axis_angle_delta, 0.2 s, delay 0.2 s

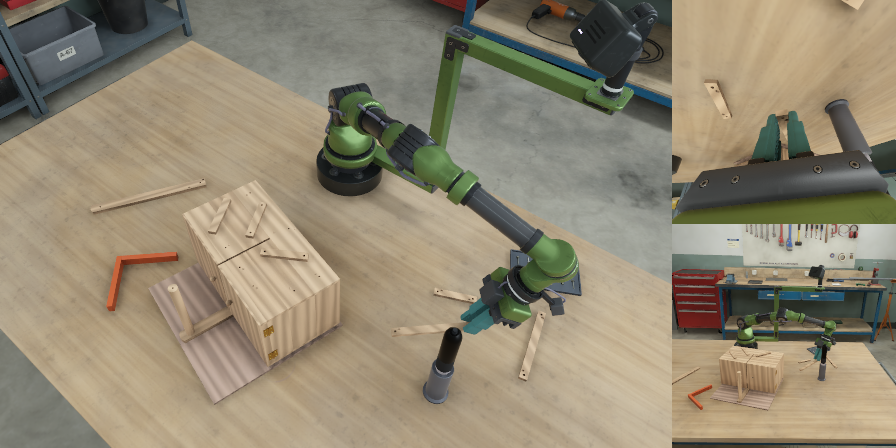R 232 479 827, 33 -37 -87, 74 67 0, 15. Camera 813 622 1745, -50 -41 -76, -63 77 0

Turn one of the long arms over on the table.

position: 0.3 0.2 7.6; rotation: 0.71 0.54 -0.45 23.7; gripper: 1.3
